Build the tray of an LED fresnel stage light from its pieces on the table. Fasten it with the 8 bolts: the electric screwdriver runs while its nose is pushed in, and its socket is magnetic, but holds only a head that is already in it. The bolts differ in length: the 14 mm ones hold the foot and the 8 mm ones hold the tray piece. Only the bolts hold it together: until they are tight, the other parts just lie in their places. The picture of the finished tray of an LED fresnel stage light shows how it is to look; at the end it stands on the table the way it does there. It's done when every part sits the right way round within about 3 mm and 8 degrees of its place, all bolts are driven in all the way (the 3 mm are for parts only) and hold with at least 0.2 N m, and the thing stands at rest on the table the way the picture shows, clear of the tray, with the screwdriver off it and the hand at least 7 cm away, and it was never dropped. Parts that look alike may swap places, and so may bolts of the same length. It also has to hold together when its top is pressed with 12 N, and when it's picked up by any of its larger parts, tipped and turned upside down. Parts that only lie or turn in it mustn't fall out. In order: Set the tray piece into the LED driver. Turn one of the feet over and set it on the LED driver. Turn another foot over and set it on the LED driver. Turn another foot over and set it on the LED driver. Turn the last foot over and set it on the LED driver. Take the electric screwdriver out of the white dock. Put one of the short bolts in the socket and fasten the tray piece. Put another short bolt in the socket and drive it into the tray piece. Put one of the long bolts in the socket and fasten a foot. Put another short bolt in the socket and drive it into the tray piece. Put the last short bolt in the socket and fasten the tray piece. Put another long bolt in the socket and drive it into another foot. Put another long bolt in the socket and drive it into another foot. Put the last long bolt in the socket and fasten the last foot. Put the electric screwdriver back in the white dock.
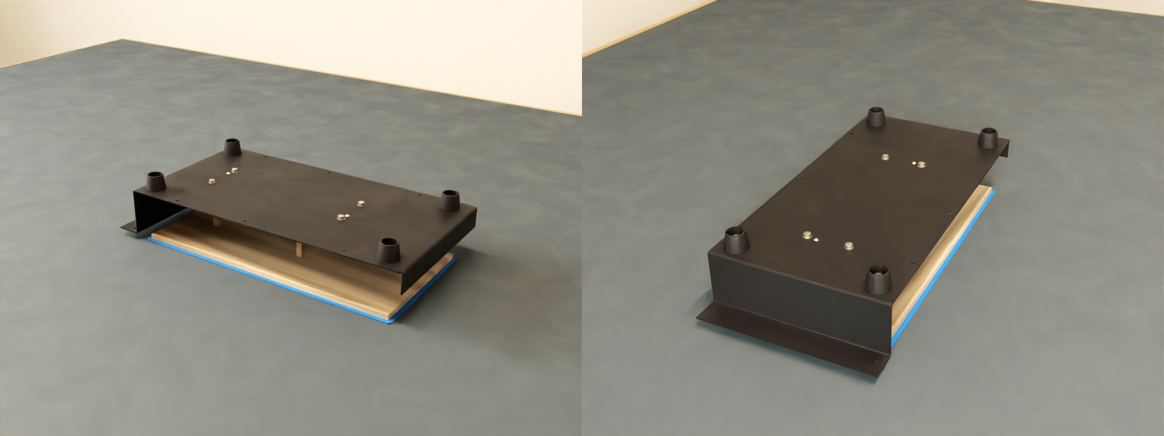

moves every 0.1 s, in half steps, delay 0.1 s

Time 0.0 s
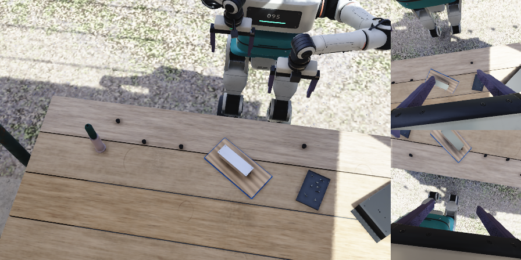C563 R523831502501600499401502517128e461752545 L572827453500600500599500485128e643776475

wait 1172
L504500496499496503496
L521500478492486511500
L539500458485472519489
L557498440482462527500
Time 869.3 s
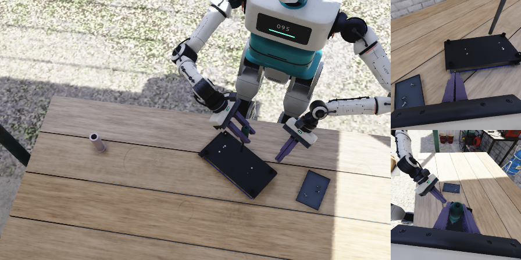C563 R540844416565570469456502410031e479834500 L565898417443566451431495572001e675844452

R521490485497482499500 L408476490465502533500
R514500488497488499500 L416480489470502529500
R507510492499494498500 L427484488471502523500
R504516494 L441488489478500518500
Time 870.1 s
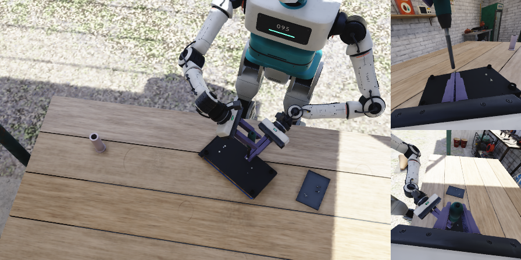C563 R545846413569568477467501405031e484832496 L538892415427527437434499575001e660863459

hold
hold
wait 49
R498500501
R495500498
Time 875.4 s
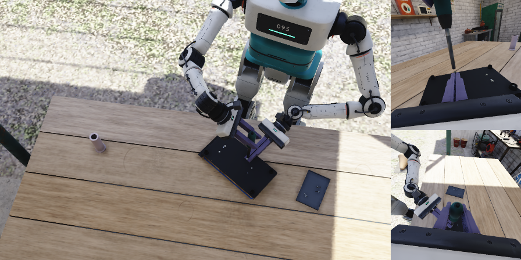C563 R545846413569568477467501406031e484832496 L538892414427527437434499575001e660863459

R492502497
R495502498
hold
R500500500
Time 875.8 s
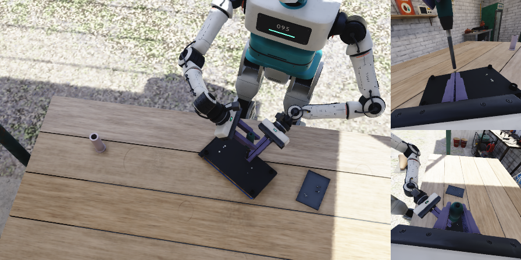C563 R544847412569568477467501406031e484832496 L538892414427527437434499575001e660863459

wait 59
R501500502
R501504502
R500506500
R500508500
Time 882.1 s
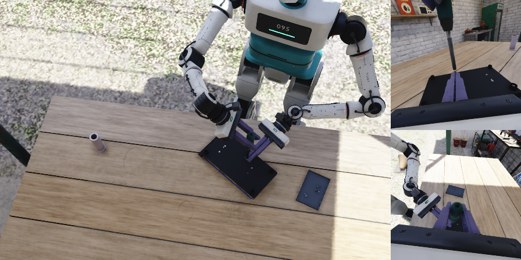C563 R544848412569568477467501406031e484833496 L538892414427527437434499575001e660863459

R500508500
R499506503
R498502501
hold
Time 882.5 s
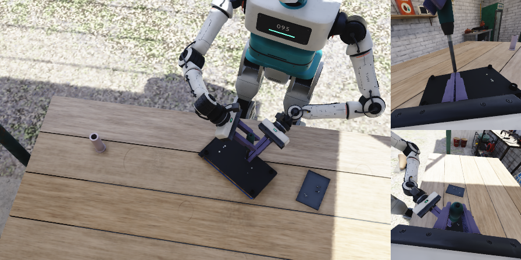C563 R544849413569568477467501406031e484834496 L538892414427527437434499575001e660863459

R500500500
hold
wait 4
R500500500500504500500
R498502496500518500500 L500498500
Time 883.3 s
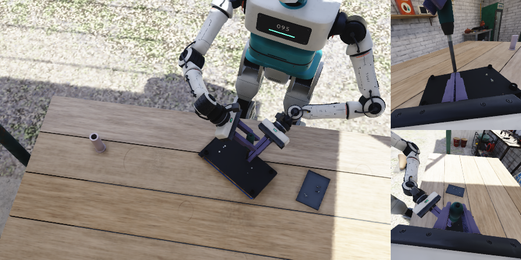C563 R544849412569568476466501406031e484834497 L538892414427527437434499575001e660863459

R496502493500530500500
R495502494501536502500
R495502494501536502500
R495502494501536502500
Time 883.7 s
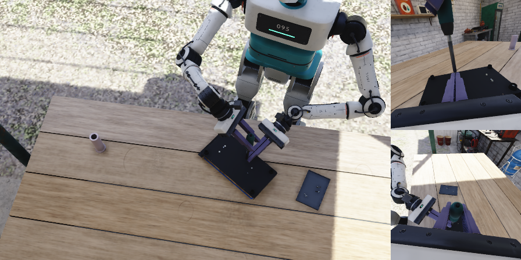C563 R543849411562568462446501416031e481837500 L538892414427527437434499576001e660863459

R493502495500536500500
R493502495500536500500
R493502495501536502500
R493502495501536502500
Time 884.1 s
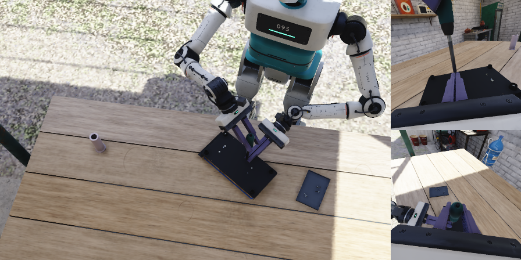C563 R542850409550568446425502434031e479841504 L538892414427527437434499575001e660863459

R491500496501536502500
R491500496501536502500
R492500497501536502500
R492500497501536502500
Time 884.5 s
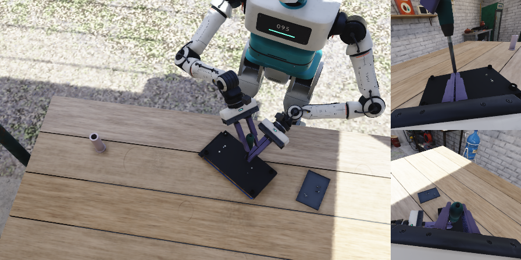C563 R540850408531568434408502460031e480843504 L538892414427527437434499576001e660863459

R492500497501536502500
R490500498501536502500
R491500500501536502500
R491502500501536502500
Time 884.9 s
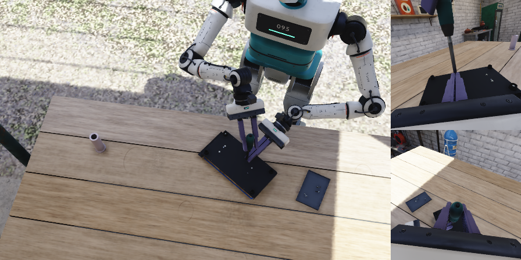C563 R538850407511568428401502487031e485843501 L538892414427527437434499575001e660863459

R493500499501532502500
R496500500
R498500501501504502500
hold
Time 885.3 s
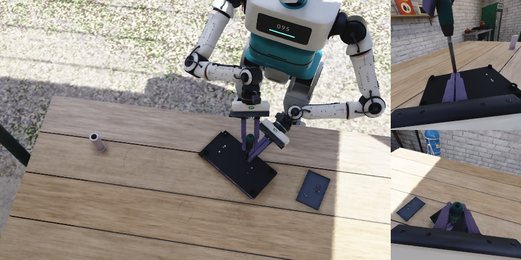C563 R536850407501568427400502501031e488843498 L538892414427527437434499575001e660863459

hold
Re516516501
hold
hold
